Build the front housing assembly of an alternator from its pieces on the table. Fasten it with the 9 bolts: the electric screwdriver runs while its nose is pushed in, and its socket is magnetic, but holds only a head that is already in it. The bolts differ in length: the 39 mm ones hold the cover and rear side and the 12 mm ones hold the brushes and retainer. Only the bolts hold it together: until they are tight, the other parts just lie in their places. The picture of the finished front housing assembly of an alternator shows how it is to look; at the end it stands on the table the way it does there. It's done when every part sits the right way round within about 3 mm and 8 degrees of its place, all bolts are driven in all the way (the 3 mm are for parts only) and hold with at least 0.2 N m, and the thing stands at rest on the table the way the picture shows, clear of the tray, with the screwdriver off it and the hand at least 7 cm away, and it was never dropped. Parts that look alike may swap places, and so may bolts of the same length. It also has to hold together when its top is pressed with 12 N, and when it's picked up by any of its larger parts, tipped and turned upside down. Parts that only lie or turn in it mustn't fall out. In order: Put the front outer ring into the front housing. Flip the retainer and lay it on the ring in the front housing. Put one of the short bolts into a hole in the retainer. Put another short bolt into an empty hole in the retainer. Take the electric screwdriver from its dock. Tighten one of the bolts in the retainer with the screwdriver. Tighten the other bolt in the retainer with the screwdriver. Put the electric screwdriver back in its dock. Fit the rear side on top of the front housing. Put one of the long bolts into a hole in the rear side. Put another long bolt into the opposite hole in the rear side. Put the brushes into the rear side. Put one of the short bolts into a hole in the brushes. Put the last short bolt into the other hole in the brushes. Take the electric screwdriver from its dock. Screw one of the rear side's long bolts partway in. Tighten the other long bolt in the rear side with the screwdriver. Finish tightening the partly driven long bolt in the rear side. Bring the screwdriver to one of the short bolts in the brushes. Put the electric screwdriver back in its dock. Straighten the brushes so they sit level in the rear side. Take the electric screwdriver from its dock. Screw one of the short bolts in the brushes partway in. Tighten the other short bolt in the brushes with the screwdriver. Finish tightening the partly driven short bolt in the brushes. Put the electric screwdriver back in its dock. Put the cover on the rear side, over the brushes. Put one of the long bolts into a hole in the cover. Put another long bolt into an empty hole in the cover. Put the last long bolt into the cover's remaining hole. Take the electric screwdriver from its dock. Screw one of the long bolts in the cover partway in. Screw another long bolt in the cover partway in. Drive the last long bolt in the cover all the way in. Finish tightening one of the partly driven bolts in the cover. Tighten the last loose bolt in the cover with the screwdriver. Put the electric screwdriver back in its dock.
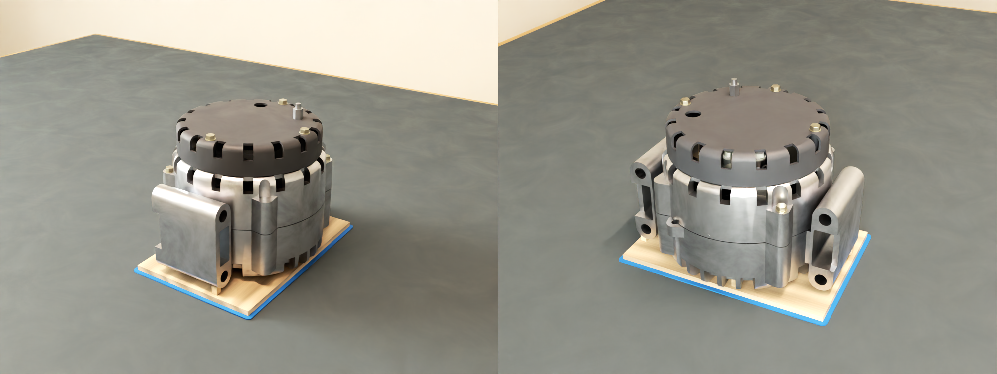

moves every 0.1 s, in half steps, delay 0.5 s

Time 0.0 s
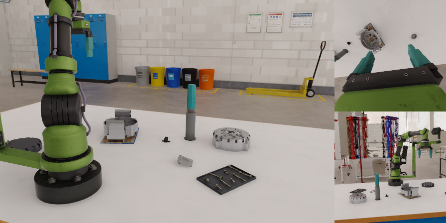C516 R414516512500600500405500533094e430471436

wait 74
R498504502500500500462
R489518512
R478538524
R467558536500498500500
R459574544
R456582547
R454584547502498500500
R452584547
R450584548
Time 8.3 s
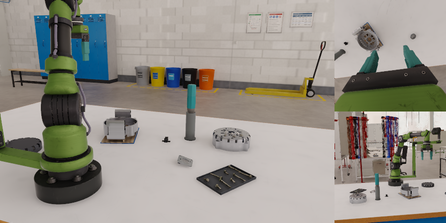C516 R411522515500600500405500532063e429473439

R450584548500498500500
R450584548
R450584550502498502500
R450582550
R452580547502498500500
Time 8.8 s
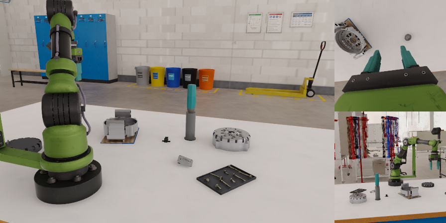C516 R398544528501600500405500531056e423481452

R459576544
R468562534
R478544524
R489522514
hold
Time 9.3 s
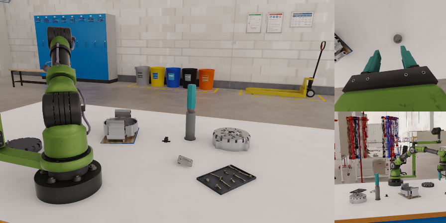C516 R385567541500600500404500529056e415500468

hold
hold
R500500500500498500500
hold
hold
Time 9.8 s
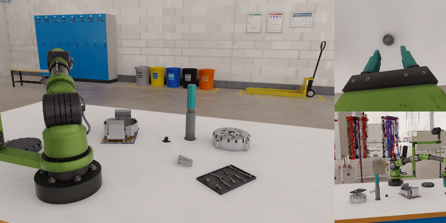C516 R379579547500600500404500529056e409519476

hold
R500502500
R499518496
R498536489500498500500
R501548486
R502552484500498500500
R500546490500498500500
R499536496
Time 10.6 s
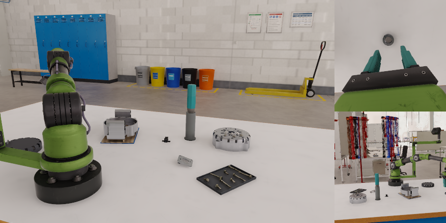C516 R379579548500600501404500528056e409519476

R500524498
R500514498
R500510500
R500508500
R500504500
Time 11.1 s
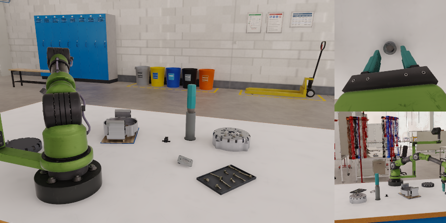C516 R378591544500600501404500526056e409516475

hold
hold
R500500500500500500460
R500500500500500500460
R500500500500500500460
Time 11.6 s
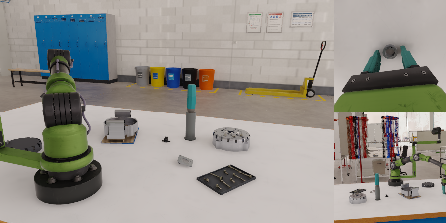C516 R378596544500600501403500526056e409518475

hold
hold
R500500500500498500460
R500500500500498500490
R500500500500500500490
R500500500500502500490
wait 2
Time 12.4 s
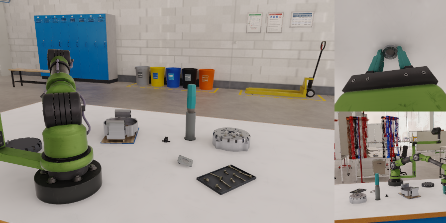C516 R379596544500600500404500526040e409518475

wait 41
R500498500
R502482498
R507462497500504500500
R516454493500514500500
R525458489500524500500
R532462487500530500500
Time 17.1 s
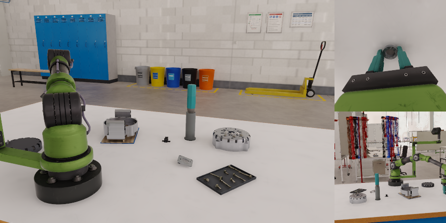C516 R379596544500600501403500526040e409518475

R535464483500536500500
R535468481500538500500
R537470482498538500500
R537472482498538500500
R537476482500538500500
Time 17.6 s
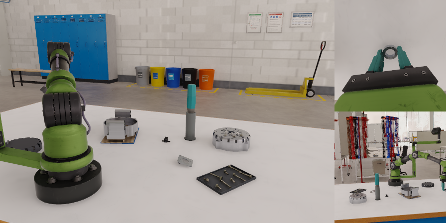C516 R382587543500600501407500536040e411510473

R537480480500538500500
R538480478500536500500
R537482480500536500500
R539486482498538500500
R537486482498538500500
